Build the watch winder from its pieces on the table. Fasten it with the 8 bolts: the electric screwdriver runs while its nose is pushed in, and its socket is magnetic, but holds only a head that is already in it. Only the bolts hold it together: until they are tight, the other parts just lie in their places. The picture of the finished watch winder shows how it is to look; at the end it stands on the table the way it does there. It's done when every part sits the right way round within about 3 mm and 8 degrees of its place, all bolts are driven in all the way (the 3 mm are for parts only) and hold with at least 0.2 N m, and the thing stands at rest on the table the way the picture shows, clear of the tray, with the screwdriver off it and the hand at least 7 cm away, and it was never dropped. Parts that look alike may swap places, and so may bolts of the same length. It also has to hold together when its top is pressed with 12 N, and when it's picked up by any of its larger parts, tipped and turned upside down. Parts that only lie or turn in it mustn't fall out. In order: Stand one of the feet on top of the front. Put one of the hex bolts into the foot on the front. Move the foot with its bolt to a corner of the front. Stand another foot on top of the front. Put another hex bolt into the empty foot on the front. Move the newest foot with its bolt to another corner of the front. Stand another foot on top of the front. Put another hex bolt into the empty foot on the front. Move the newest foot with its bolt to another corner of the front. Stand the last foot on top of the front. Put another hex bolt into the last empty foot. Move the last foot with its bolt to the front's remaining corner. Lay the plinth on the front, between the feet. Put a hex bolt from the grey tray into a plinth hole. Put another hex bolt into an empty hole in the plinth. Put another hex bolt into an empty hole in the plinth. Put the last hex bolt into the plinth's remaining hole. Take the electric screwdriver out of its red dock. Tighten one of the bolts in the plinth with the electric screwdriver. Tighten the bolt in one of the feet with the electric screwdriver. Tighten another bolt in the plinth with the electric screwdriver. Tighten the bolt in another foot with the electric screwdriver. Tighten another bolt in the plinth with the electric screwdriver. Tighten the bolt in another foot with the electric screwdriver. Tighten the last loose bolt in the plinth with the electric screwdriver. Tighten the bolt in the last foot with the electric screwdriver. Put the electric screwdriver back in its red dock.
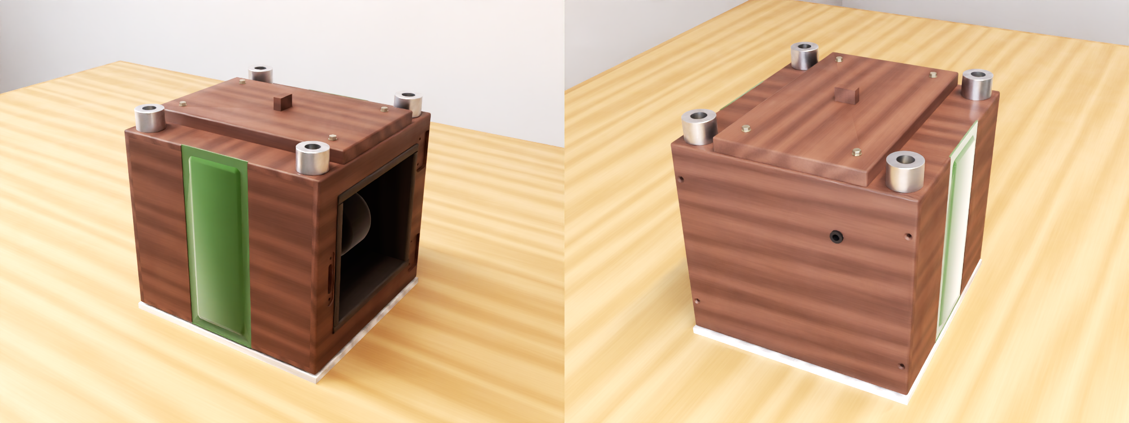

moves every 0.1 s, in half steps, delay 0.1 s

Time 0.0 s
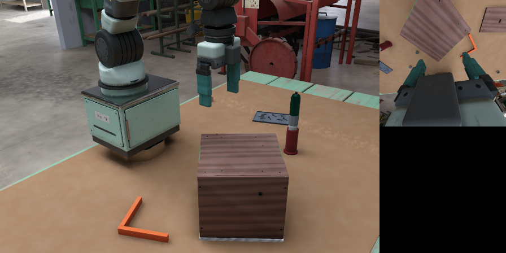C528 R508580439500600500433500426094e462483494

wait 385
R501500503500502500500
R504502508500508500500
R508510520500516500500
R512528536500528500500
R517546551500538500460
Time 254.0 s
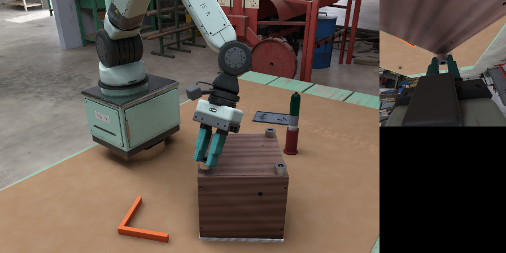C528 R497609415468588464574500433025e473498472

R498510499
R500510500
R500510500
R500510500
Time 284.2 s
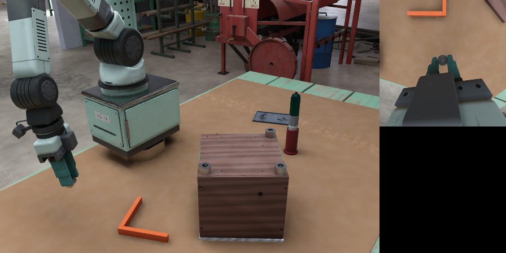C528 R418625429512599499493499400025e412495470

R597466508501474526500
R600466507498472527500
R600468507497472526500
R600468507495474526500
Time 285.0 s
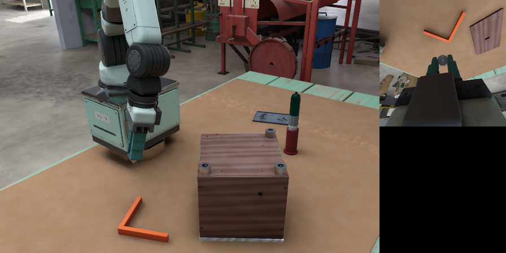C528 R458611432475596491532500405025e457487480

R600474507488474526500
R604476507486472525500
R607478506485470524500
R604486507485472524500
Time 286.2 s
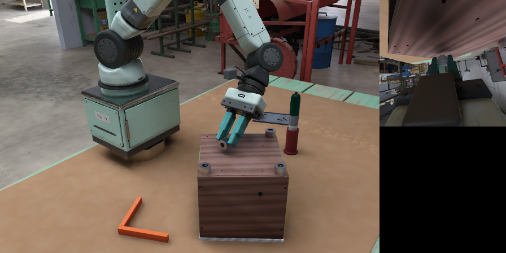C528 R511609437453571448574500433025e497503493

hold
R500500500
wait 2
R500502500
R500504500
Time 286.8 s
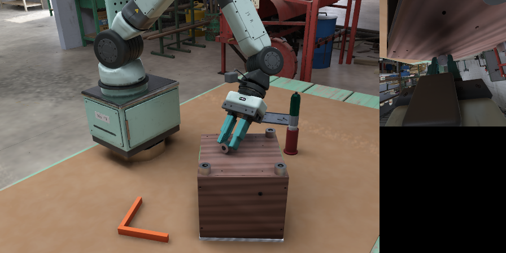C528 R512611436453571447575500433025e498504493

R500508500
R500508500
R502508501
R500500500
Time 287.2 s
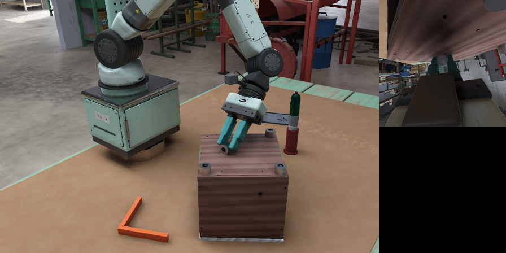C528 R512612436453570447575500433025e498504493

hold
hold
hold
hold
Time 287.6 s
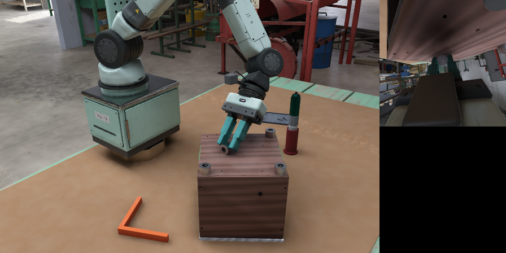C528 R512612436453571447575500433025e498504493

hold
hold
R500500500500500500514
R500500500500500500508
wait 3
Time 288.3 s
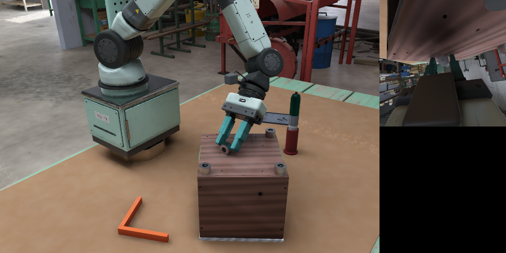C528 R512612436453571447575500433033e498504493

R500500500506500496500
R500500500512500490500
R499498497522502481500
R499500497529500473500
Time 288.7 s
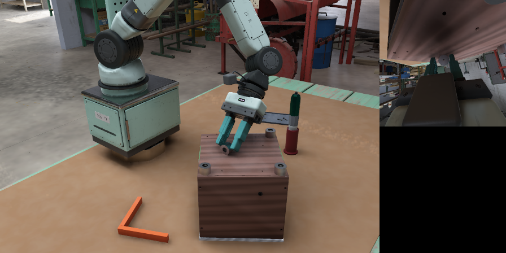C528 R512612437456574450575500433033e496503491

R499500497535500468500
R498500499538500467500
R498498499539500465500
R498498499539500463500
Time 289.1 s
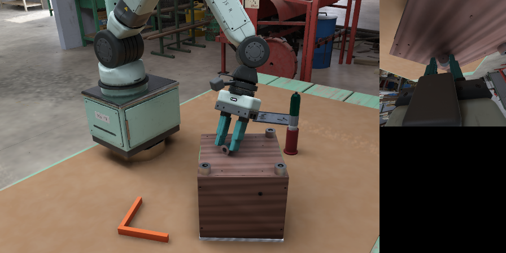C528 R512612436473592470574500433033e482496483

R499500497542500462500
R499502497541500464500
R499502497541500464500
R498500499541500464500
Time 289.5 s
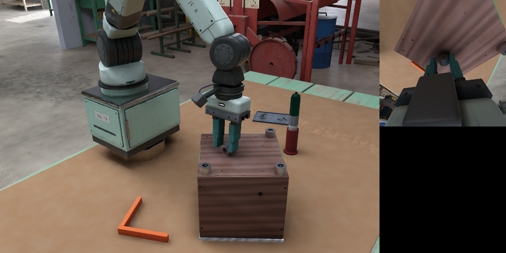C528 R511612436498600498574500433033e466495471

R500500500539500463500
R500502500539502463500
R500502500539500463500
R498500499541500464500
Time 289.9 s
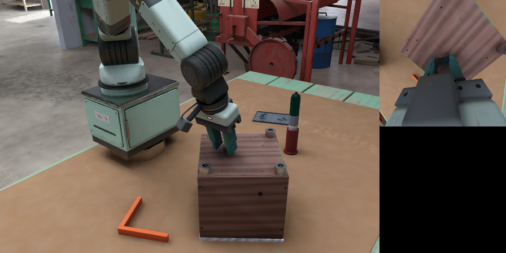C528 R511612436524594526574500433033e448503457

R498500499535500468500
R498502499529500474500
R500500500520500482500
R500500500513500488467
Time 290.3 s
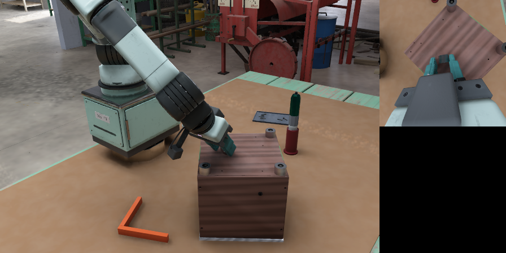C528 R511612435543576548574500433033e434516445

hold
R498502499503500499500
hold
R500500500
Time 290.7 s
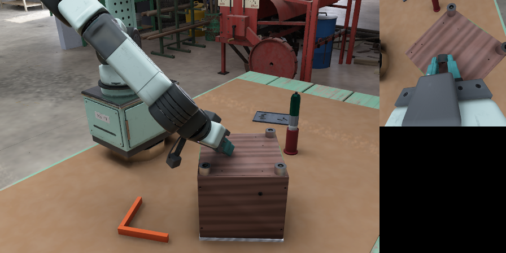C528 R511612435547571552574500433026e431520443

hold
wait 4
R500500500497500501500
R500498500493500506500
R499494502487500512500
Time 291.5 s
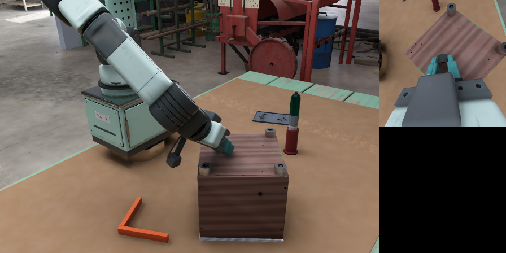C528 R511612435547572551574499433025e431520443

R499492502480500520500
R500494500471500526500
R499496502465500532500
R499496502461500537500
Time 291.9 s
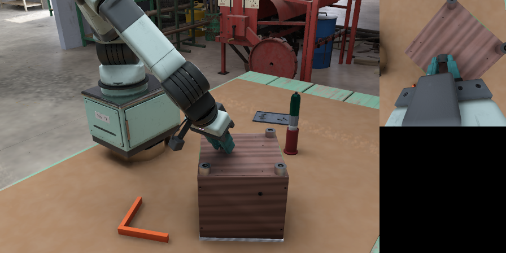C528 R511610436535586538574500433025e438510450

R500494500458500538500
R501494498458500538500
R500496500461500537500
R502496501459500536500
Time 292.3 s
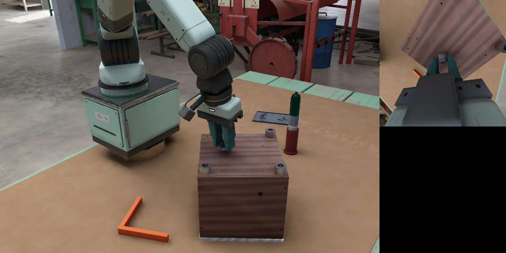C528 R511610436510599511574500433025e454498464

R502498501459500536500
R502498501458500538500
R502500501460500538500
R501502503460500538500
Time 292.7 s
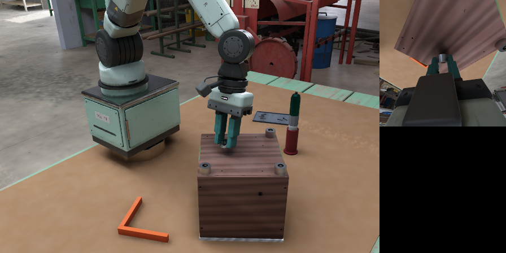C528 R511609436484597482574499433025e472494478

R502504501458500538500
R502504501459500536500
R500504500465500532500
R500506500474500524500
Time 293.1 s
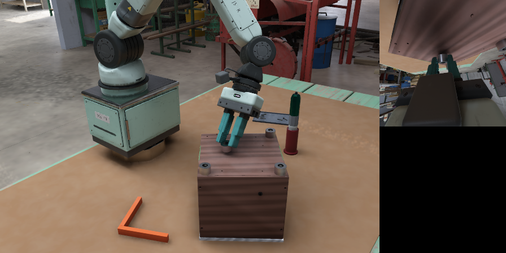C528 R511609436461581456574499433025e489498488

R500508500483500517500
R500506500490500509500
hold
hold
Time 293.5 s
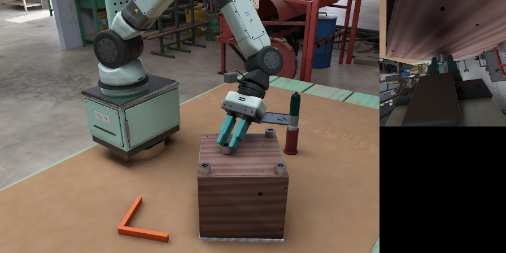C528 R511611436453571447574499433025e497503492

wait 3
R500504500
R500508500
R500510500
R500500500
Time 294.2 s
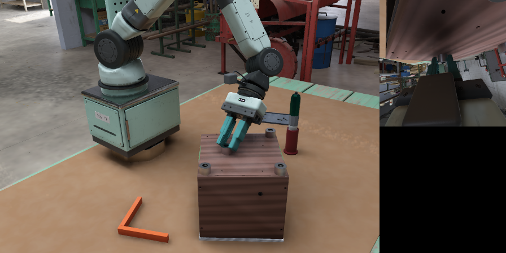C528 R511611436453571447574500433025e498504492

hold
hold
hold
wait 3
R500500500500500500515
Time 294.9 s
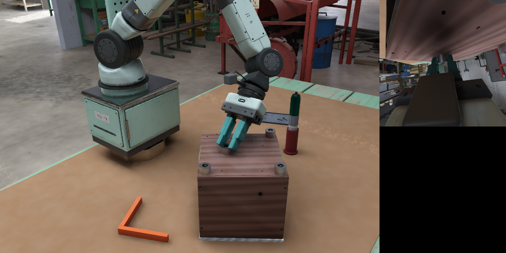C528 R511611436453571447574500433025e498504492

R500500500500500500509
hold
hold
hold
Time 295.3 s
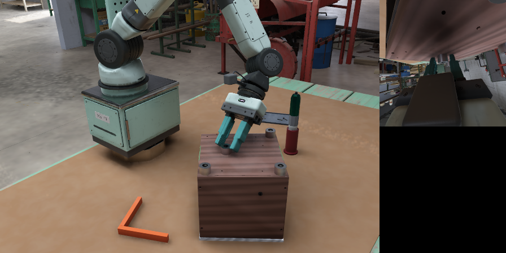C528 R511611436453571447574500433034e498504492

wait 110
R500496500
R500478500
R502462501500502500500
R508466512500512500500
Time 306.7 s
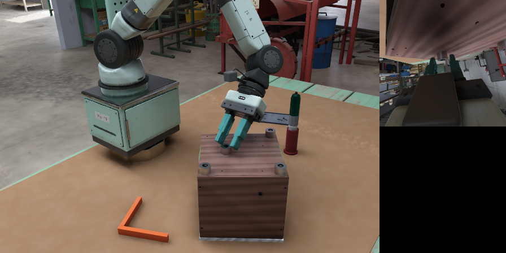C528 R511608436453571447574499433034e497503492

R517480528500524500500
R527490548499538502500
R536494563499548502476
R543500574502556501500
